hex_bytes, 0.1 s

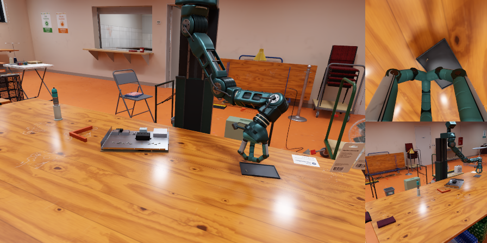R 291 434 792, -1 100 -1, 96 1 28, 0, tips 0 -6 137, 7 4 137, -8 4 137. Base. Camera 494, 2 34 94, 100 -5 0

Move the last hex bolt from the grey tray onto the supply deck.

80E7FC86B8157D182BFFF8007B381384D82D81A7C0826819800800800
